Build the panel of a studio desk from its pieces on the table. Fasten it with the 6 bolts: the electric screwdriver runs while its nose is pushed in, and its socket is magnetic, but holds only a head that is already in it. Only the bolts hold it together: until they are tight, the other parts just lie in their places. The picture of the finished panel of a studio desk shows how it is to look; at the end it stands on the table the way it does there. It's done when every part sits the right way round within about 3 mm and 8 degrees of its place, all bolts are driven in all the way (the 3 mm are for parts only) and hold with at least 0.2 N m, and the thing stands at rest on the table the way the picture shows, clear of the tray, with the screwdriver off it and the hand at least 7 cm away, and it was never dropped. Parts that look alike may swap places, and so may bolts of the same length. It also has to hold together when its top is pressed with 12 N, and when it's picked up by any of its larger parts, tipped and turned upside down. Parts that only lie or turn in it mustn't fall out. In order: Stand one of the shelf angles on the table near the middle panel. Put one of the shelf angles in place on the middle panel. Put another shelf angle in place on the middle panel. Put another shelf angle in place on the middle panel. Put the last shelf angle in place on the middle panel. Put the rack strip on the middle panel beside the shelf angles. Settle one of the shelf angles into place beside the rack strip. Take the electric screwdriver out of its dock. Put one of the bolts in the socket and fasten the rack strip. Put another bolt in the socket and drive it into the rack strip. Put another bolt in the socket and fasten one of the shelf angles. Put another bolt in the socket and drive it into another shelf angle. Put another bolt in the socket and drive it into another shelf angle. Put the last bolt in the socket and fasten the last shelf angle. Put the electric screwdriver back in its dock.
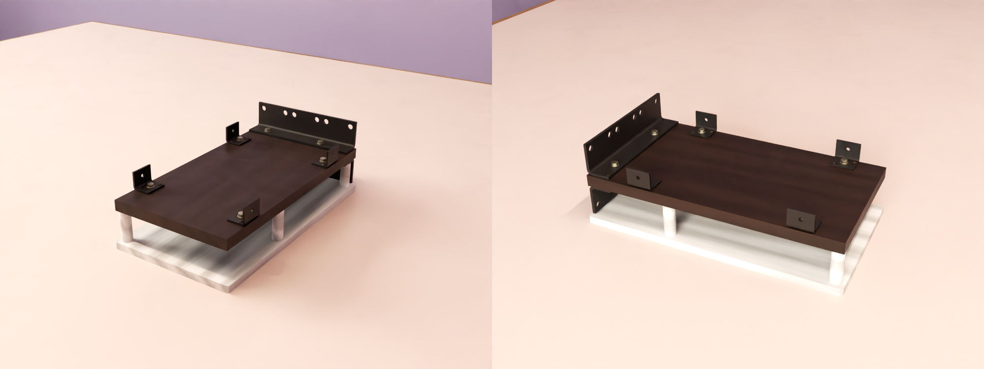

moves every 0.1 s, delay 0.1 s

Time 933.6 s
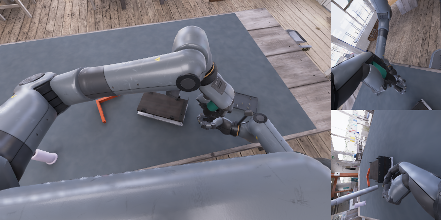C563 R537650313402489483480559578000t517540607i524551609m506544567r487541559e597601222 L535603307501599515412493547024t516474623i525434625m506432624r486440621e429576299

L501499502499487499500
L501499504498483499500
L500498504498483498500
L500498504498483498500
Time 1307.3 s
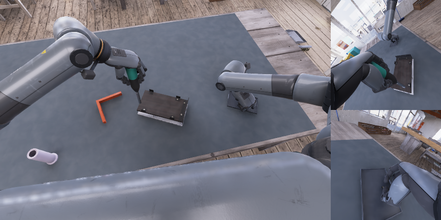C563 R598667345521597514558500418003t517533607i525560609m506544575r487540567e604571294 L470606337500600499407500463025t517473623i525433625m506431624r486439621e386577266

Lm499515494
R500501500 Lm499515494
R500500500 Lm499515494
Lm499515494
Lm499515494
Lm499515494
Lm499515494
Lm499515494
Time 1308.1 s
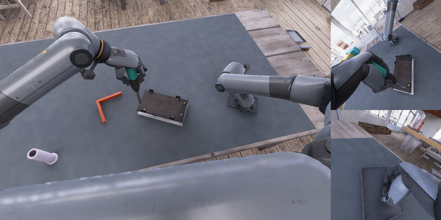C563 R598668345521597515558500418003t517533607i525560609m506544575r487540567e604571294 L470606337500600499407500463025t517473623i525433625m506431624r486439621e386577266

Lm499515494
Lm499515494
Lm499515494
Lm499515494
Lm499515494
Lm499515494
R500500499 Lm499515494
Lm499515494
R500501499 Lm499515494
R500502499 Lm499515494
R500502500 Lm499515494
R500502500 Lm499515494
R500502500 Lm499515494
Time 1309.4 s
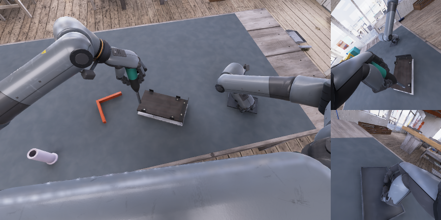C563 R598669345521597515558500418002t517533607i525560609m506544575r487540567e603572294 L470606337500600499407500463025t517473623i525433625m506431624r486439621e386577266

R501502499 Lm499515494
R501503499t500499501 Lm499515494
R501500499 Lt506463484m499515494
Lm499515494
